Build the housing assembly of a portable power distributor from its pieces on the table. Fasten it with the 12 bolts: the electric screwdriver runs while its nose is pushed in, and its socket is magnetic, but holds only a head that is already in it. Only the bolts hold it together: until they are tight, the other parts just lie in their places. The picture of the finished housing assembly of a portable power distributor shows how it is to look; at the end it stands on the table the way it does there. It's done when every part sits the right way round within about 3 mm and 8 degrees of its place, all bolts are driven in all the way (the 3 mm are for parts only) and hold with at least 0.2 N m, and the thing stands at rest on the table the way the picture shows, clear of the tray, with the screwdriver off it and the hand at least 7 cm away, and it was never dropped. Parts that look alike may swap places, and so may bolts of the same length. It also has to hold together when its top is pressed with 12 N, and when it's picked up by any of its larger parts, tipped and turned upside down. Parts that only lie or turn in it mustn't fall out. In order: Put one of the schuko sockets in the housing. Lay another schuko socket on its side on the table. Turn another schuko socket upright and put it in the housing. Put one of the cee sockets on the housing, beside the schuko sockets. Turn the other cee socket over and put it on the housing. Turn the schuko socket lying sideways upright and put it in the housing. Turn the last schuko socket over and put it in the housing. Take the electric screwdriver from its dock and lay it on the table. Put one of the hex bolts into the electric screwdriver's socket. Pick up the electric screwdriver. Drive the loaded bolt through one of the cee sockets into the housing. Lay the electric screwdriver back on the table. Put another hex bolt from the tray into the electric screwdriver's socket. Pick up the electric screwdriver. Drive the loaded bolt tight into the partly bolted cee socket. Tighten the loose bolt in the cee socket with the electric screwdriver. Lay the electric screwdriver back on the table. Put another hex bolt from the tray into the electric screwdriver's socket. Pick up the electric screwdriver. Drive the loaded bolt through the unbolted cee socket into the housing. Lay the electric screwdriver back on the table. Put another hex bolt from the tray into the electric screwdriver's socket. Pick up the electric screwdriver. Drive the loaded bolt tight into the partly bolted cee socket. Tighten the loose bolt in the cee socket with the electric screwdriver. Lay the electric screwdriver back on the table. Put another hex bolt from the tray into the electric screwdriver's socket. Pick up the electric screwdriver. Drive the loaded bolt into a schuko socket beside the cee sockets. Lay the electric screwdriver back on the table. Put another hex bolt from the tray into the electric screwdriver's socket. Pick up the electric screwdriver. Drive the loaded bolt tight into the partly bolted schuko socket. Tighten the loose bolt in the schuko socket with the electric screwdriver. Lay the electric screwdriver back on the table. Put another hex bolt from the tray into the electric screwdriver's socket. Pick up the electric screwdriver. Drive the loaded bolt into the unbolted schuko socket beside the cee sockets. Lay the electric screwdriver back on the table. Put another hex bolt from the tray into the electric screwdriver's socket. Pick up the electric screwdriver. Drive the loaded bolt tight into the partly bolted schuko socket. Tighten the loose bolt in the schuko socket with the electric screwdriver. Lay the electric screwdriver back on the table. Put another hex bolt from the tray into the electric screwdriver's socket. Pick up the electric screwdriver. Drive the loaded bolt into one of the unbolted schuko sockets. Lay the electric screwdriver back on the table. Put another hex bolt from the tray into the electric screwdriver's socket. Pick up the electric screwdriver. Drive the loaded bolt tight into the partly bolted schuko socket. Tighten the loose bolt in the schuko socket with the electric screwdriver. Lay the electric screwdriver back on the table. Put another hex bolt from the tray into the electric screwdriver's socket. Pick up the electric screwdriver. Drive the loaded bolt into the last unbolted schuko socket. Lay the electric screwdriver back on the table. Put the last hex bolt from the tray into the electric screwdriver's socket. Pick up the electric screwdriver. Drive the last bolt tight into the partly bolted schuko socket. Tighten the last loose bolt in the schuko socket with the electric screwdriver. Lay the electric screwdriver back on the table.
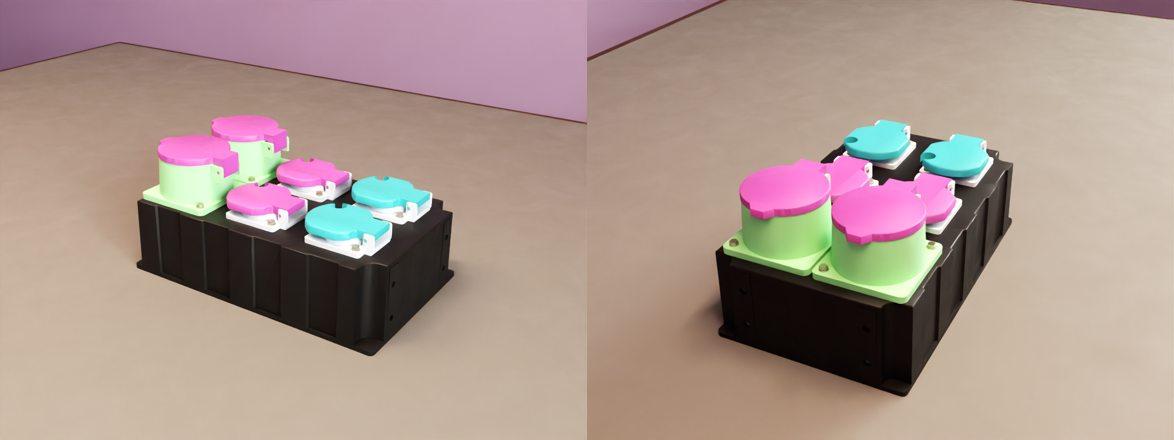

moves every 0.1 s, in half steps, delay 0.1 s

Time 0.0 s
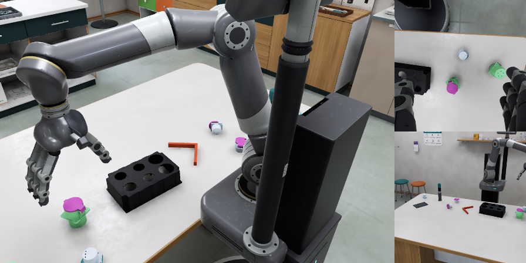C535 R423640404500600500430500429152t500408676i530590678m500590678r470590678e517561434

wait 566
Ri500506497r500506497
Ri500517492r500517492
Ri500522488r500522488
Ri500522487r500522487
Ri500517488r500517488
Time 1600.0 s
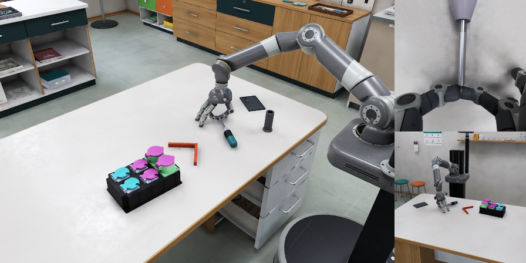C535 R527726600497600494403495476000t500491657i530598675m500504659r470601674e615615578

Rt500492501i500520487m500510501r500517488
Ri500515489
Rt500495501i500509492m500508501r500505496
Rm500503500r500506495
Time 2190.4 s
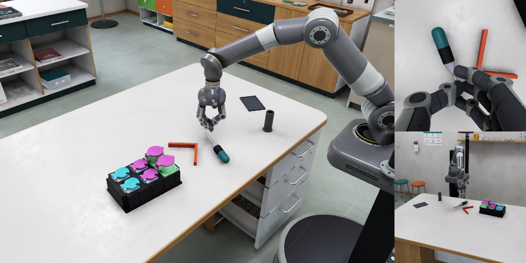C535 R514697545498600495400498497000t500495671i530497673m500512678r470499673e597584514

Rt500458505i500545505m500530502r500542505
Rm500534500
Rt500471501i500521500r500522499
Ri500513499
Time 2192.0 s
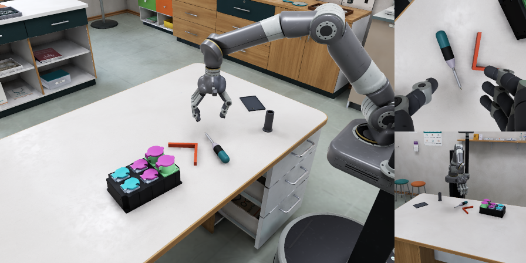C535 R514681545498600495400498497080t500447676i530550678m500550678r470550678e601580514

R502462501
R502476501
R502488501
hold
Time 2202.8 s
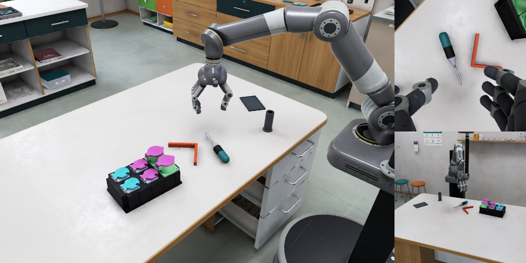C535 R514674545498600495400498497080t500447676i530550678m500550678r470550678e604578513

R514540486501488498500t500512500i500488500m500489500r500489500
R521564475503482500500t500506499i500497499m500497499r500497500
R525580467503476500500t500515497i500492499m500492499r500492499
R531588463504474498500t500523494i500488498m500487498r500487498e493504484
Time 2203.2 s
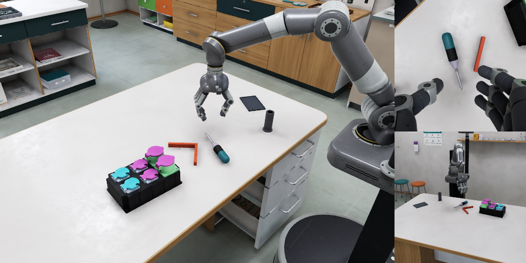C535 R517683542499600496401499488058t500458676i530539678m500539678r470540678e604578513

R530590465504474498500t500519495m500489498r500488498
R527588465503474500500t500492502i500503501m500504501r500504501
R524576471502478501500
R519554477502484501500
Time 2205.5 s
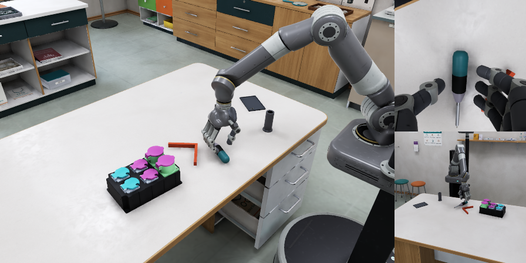C535 R526710531500600500408500461054t500460676i530537678m500538678r470538678e601580510

R503524503
R503534503
R502540504
R502538504
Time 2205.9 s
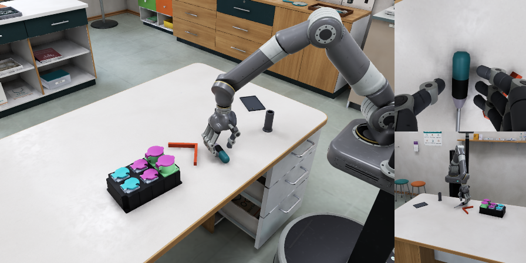C535 R526717531500600500408500461054t500460676i530537678m500538678r470538678e598582510

R500530503
R500520500
R498510499
R501504498
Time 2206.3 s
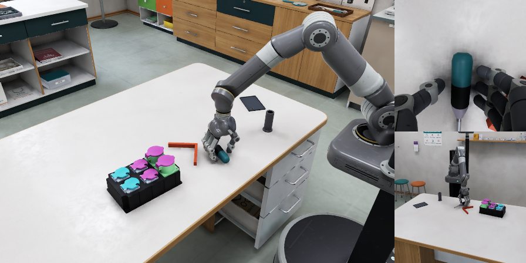C535 R526722532500600500408500461054t500460676i530537678m500538678r470538678e595586511

hold
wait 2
Rt500505500i500494500m500495500r500495500
hold
Rt500505500i500494500m500495500r500495500
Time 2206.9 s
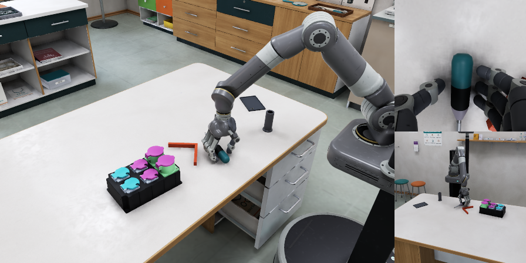C535 R526723531500600500408500461050t500462676i530534678m500536678r470535678e595586511

Rt500505500i500494500m500495500r500495500
Rt500505500i500494500m500495500r500495500
Rt500505500i500494500m500495500r500495500
Rt500505500i500494500m500495500r500495500
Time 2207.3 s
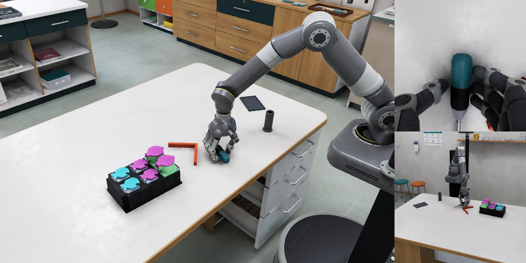C535 R526723531500600500408500461040t500467676i530528678m500530678r470530678e595586511

Rt500499500i500499500m500495500r500495500
Rm500495500r500495500
Rt500501500i500498499m500499500r500499500
Rt500511497i500494498m500497499r500497499
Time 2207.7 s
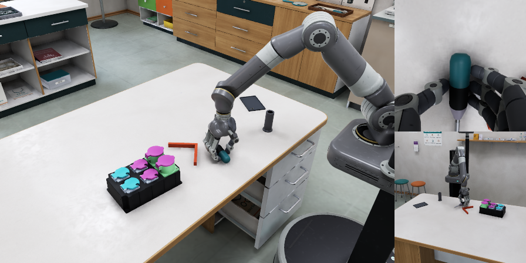C535 R526723531500600500408500461034t500468676i530526679m500525678r470525678e595586511

Rt500521493i500489496m500492497r500492497
Rt500527489i500485495m500487495r500487495
Rt500525490i500485495
Rm500487496r500487496
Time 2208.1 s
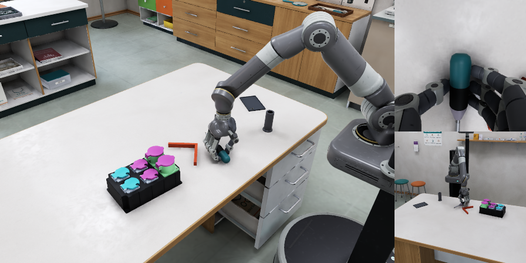C535 R526723531500600500408500461030t500472675i530524678m500525678r470525678e595586511

Rt500524491
Ri500485495
hold
hold
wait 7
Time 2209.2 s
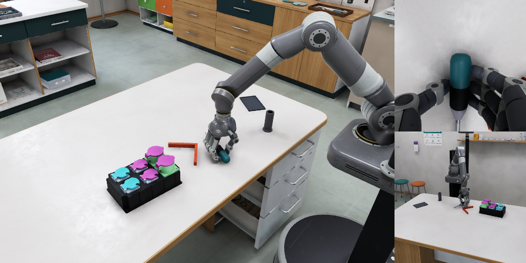C535 R526723531500600500408500461030t500472675i530524678m500525678r470525678e595586511

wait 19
Rr500486495
hold
hold
hold
Rm500486495
hold
Rt500523492
hold
hold
Rm500487496r500487496
hold
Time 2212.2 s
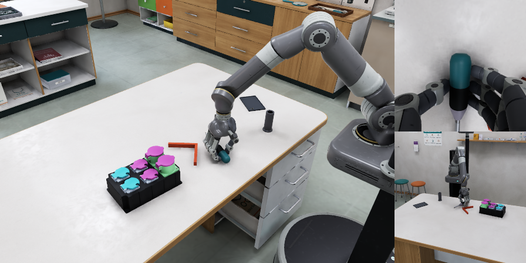C535 R526723531500600500408500461030t500471675i530524678m500524678r470524677e595586511

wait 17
Ri500485496
hold
hold
hold
hold
hold
hold
hold
hold
hold
hold
hold
hold
hold
Ri500485495
hold
hold
hold
hold
hold
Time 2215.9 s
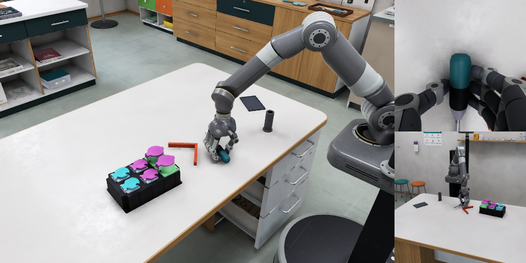C535 R526723531500600500408500461030t500471675i530524678m500524678r470524678e595586512

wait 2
R499494502
R500486503
R497470500
R491450495497504497500
R479434490493508496500
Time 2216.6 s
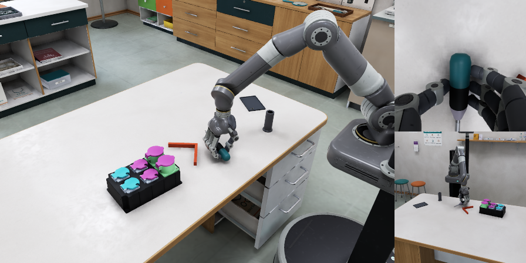C535 R526719531500600499408500461030t500471675i530524678m500524678r470525678e596585511

R465428486485514496500e503498503
R451426480480520493500
R439428473475524492500
R435432472472526493500
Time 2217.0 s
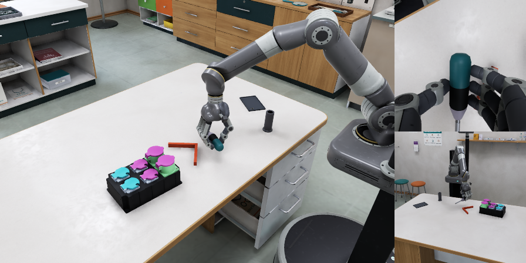C535 R517703527504599487404500473030t500471675i530524678m500524678r470525678e597584512

R434434473470528496500
R435436472469528497500
R436436467469528497500
R435436466469528500500
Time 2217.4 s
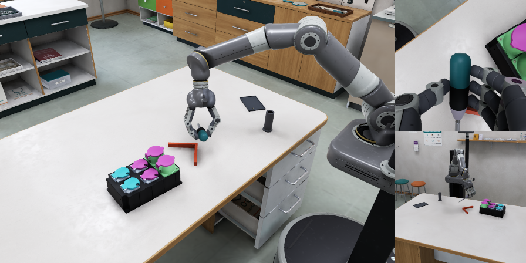C535 R503689520503593464400500493030t500471675i530524678m500524678r470525678e591591518

R433436470469528503500
R435436472468528504500
R436438470469528506500
R436440465468530507500
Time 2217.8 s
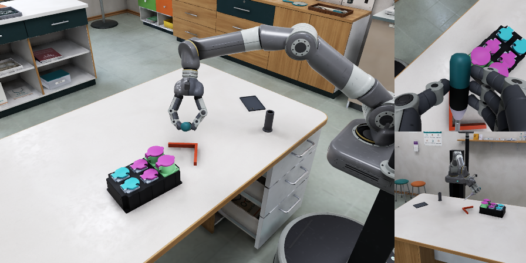C535 R488675513492583444401500514030t500471675i530524678m500524678r470525678e587598523

R433444465468532510500
R429450467467532511500
R423456464466534516500
R419464463465536517500
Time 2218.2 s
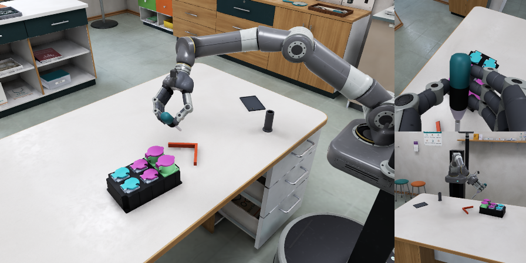C535 R473663505473566430407500536030t500471675i530524678m500524678r470525678e585602526

R416470461465536520500
R414476459468538523500e498498493
R415480455468538526500
R416482451468540528500r500486495
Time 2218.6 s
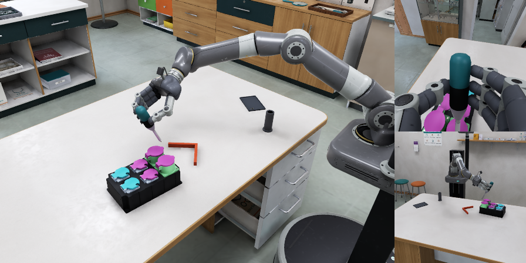C535 R453657496446542427419499559030t500471675i530524678m500524678r470525678e584604527

R415488455471540528500
R418494458474538528500
R427504460478534526500e475542495
R442516467482530521500
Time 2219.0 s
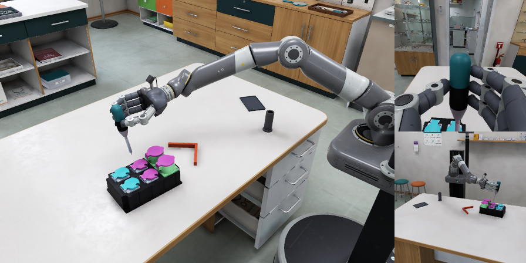C535 R434654486422513438438499578030t500471675i530524678m500524678r470524677e581609526

R458530475489522517500
R475542487494514510500
R488544493496508505500
R497536497
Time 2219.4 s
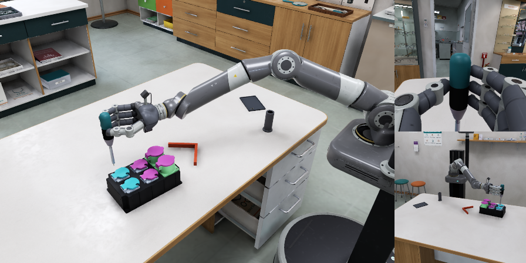C535 R426660482414501449449500586030t500471675i530524678m500524678r470524677e576619525

R500522500r500487496
R500512500
hold
hold
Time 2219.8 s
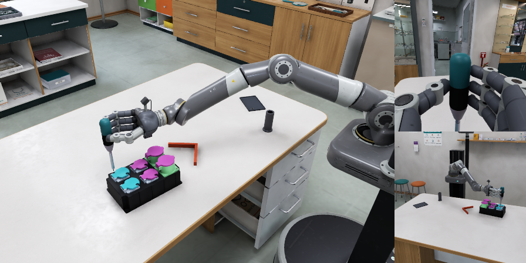C535 R425665482414500449449500586030t500471675i530524678m500524678r470524677e574624525

hold
hold
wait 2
R502498501499500502500
hold
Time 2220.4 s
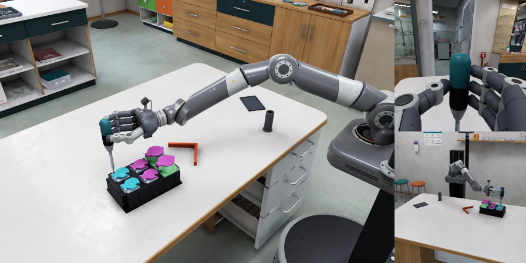C535 R425665482414500449449500586030t500471675i530524678m500524678r470524677e574624525

hold
hold
hold
hold
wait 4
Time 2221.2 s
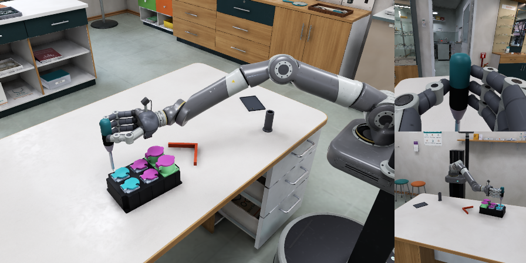C535 R425665482414500450450500586030t500471675i530524678m500524678r470524677e574624525

hold
hold
hold
hold
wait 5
